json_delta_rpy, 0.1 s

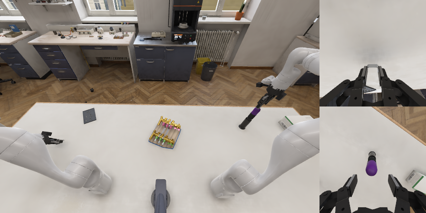R 479 -639 263, 0 0 -100, 50 -86 0, 71. L 296 714 50, 43 -2 -90, 13 99 4, 25. Camera -81 2 826, 68 2 -73, 3 -100 0

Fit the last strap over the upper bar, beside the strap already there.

{"left": {"position": {"x": 3.9, "y": -15.1, "z": 3.6}, "rotation": {"roll": 1.7, "pitch": 1.0, "yaw": -7.7}, "grip": 0.00}}
